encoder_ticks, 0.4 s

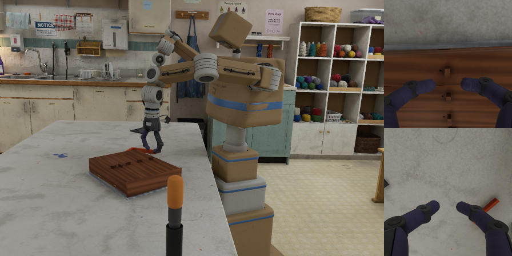R joints 137 39 -119 124 -71 28 80, 331 -272 216, 0 0 -100, -2 100 0, 23, tips 0 -20 145, 0 20 146. L joints 103 9 -116 60 -72 22 72, 496 183 97, 0 -3 -100, -33 94 -3, 32, tips 0 25 130, 0 -24 131. Torso joints 444. Base. Camera 853 1459 506, -37 -90 -23, -93 38 3
3604,2487,689,3459,1236,2368,2959,23,0,-20,145,0,20,146,3224,2145,725,2736,1227,2303,2871,32,0,25,130,0,-24,131,444,0,0,2048

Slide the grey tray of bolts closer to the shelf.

3598,2487,687,3459,1239,2361,2960,23,0,-20,145,0,20,146,3263,2142,709,2744,1219,2343,2876,31,0,24,129,0,-24,130,448,0,0,2048
